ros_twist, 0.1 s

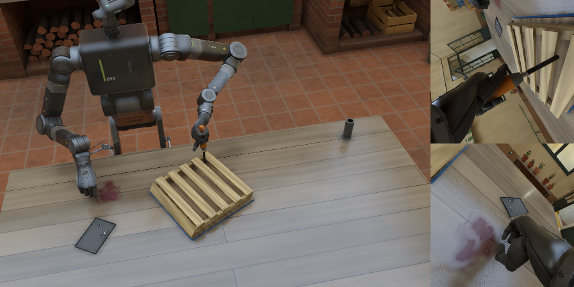R 402 -177 20, 0 0 -100, 99 11 0, 2, tips 18 34 107, 18 60 108, 7 44 74, -10 40 66, -21 39 60. L 403 323 192, 87 37 -32, -36 93 9, 0, tips 66 -96 78, 22 -30 71, 6 -28 61, -11 -27 54, -28 -39 69. Base. Camera 1691 161 1415, -72 10 -68, 18 98 -4

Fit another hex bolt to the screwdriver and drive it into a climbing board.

right_twist: {linear: {x: 0.000, y: 0.000, z: 0.000}, angular: {x: 0.00, y: 0.00, z: 0.00}}
right_gripper: {position: 0.002}
right_thumb: {thumb_x: 0.000, thumb_y: 0.000, thumb_z: 0.000}
right_index: {index_x: 0.000, index_y: 0.000, index_z: 0.000}
right_middle: {middle_x: 0.000, middle_y: 0.000, middle_z: 0.000}
right_ring: {ring_x: 0.000, ring_y: 0.000, ring_z: 0.000}
right_little: {little_x: 0.000, little_y: 0.000, little_z: 0.000}
left_twist: {linear: {x: 0.000, y: 0.000, z: 0.000}, angular: {x: 0.00, y: 0.00, z: 0.00}}
left_gripper: {position: 0.000}
left_thumb: {thumb_x: 0.000, thumb_y: 0.000, thumb_z: 0.000}
left_index: {index_x: 0.000, index_y: 0.000, index_z: 0.000}
left_middle: {middle_x: 0.000, middle_y: 0.000, middle_z: 0.000}
left_ring: {ring_x: 0.000, ring_y: 0.000, ring_z: 0.000}
left_little: {little_x: 0.000, little_y: 0.000, little_z: 0.000}
cmd_vel: {linear: {x: 0.000, y: 0.000}, angular: {z: 0.00}}
